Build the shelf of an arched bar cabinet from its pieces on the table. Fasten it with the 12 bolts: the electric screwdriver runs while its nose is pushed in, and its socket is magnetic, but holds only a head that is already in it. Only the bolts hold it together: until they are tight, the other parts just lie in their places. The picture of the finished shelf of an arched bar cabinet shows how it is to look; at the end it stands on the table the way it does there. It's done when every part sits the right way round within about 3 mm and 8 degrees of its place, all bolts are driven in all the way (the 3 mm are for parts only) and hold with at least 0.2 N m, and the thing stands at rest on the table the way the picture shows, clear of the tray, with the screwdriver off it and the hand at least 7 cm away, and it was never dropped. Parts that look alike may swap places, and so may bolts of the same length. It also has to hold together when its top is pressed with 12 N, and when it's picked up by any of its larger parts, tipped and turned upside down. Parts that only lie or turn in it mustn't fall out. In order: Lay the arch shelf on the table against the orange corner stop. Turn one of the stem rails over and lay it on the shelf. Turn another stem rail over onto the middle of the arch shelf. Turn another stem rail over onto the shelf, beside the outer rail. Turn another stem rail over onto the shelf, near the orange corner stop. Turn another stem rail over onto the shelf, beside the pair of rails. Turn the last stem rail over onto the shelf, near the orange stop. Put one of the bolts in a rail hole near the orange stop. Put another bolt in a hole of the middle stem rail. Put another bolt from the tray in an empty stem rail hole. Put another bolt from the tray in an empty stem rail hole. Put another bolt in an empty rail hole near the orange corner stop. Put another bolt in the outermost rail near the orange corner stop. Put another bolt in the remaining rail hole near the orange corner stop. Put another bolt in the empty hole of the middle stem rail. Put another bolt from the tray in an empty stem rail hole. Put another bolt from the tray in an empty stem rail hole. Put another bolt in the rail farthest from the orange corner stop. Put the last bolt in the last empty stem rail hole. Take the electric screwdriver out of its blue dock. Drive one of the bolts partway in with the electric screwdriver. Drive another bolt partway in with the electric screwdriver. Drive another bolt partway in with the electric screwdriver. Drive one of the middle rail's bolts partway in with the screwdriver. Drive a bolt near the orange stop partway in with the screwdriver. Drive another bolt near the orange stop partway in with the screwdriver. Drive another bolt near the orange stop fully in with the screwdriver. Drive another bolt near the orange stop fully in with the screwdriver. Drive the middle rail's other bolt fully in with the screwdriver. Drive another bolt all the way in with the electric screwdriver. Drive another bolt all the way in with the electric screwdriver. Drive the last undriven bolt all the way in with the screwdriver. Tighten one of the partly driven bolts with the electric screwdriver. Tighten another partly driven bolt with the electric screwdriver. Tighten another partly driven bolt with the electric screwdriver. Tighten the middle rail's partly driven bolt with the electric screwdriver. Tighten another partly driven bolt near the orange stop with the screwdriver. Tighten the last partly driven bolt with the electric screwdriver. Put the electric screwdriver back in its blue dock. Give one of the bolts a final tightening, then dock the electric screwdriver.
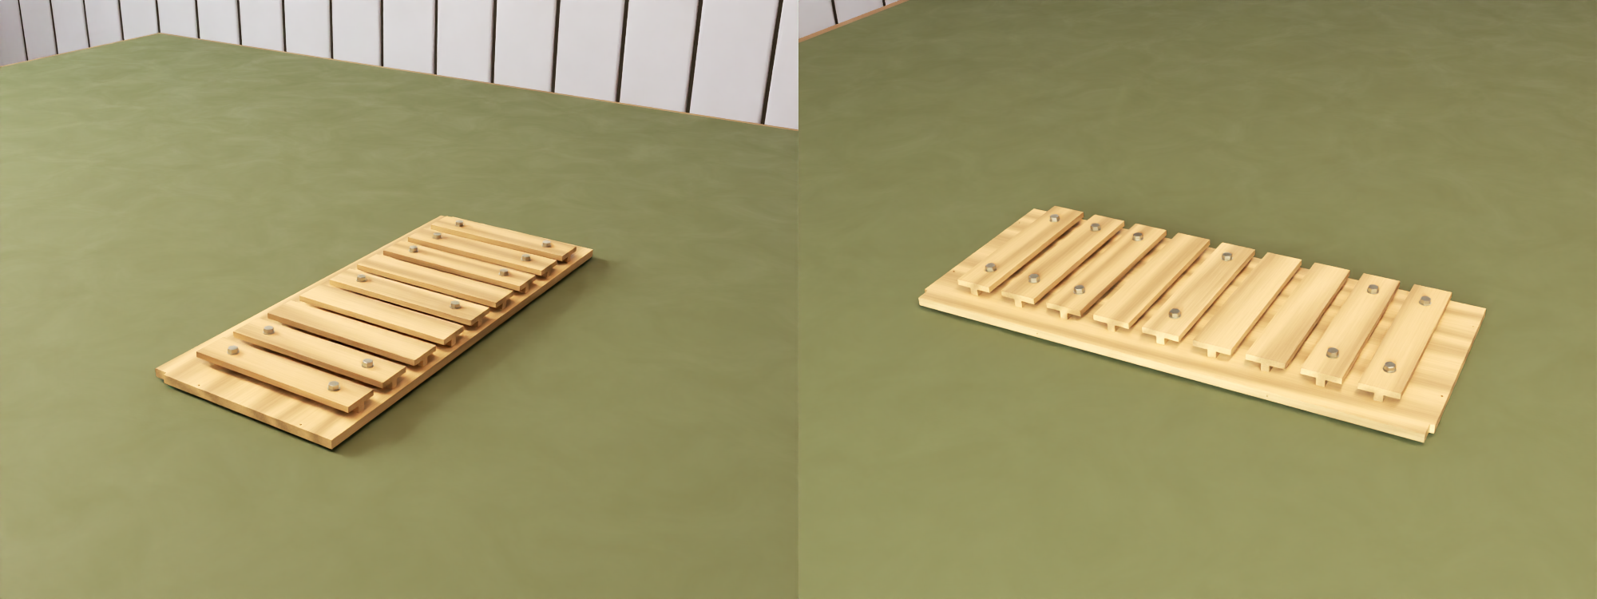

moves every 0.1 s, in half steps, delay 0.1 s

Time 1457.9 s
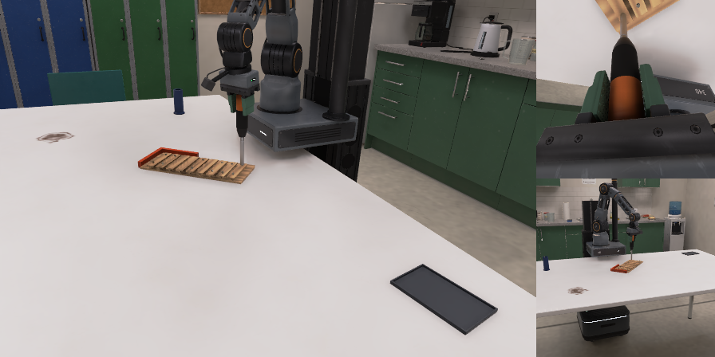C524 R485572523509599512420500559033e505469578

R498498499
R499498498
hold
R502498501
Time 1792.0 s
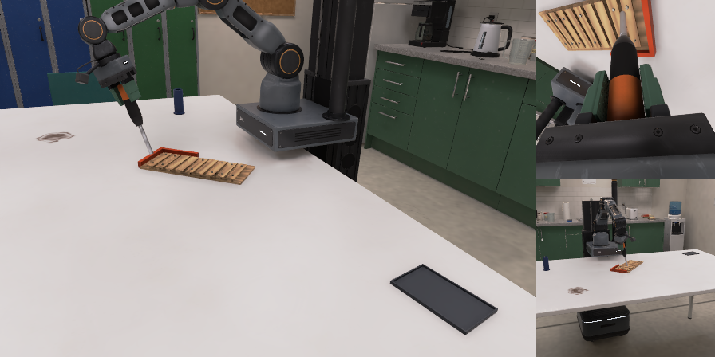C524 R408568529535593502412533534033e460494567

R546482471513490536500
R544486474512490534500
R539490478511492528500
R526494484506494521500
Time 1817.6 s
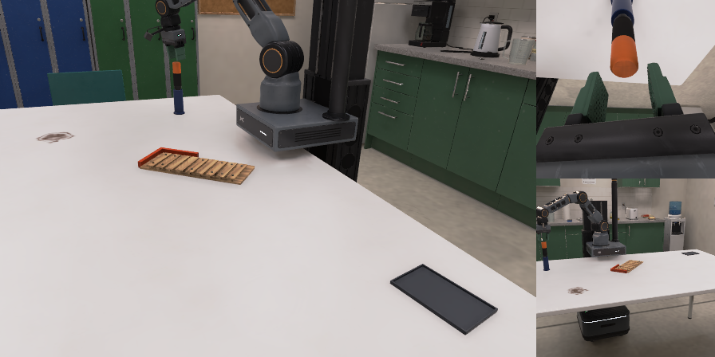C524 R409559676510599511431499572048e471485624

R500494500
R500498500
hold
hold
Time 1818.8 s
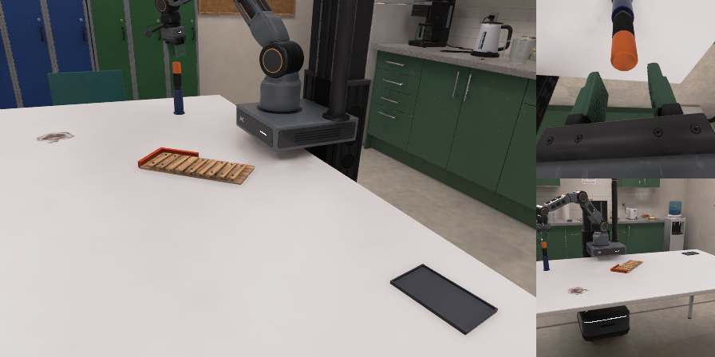C524 R409557676510599511431499572048e471485624

done
